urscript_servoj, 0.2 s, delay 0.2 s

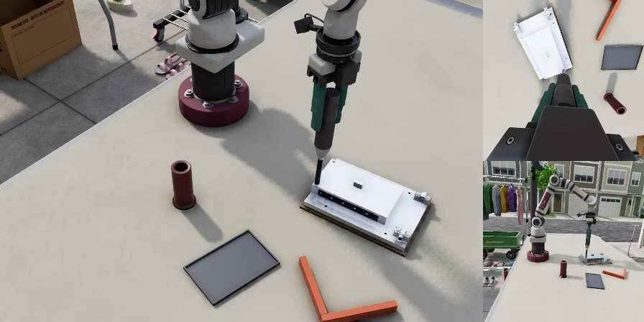R joints 15 17 105 -19 68 -14, 359 -98 205, 0 0 -100, -34 -94 0, 33. Camera 716 -785 821, -45 57 -69, 77 63 1
servoj([0.2660, 0.2941, 1.8272, -0.3284, 1.1876, -0.2435])
rq_move(150)

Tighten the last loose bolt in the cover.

servoj([0.2676, 0.2958, 1.8380, -0.3225, 1.1696, -0.2400])
rq_move(255)
